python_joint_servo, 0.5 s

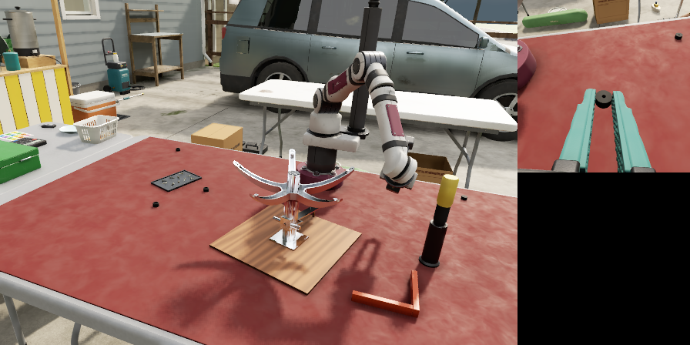R joints -31 55 82 -12 119 -8, 201 254 128, -86 4 -51, 14 98 -16, 18. Camera 1217 218 557, -86 -32 -40, -36 93 3
arm.servo_j([-0.540, 0.961, 1.427, -0.210, 2.074, -0.132])
arm.gripper.move(0.018)

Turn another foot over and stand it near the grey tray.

arm.servo_j([-0.400, 0.673, 1.641, -0.306, 2.030, 0.185])
arm.gripper.move(0.012)
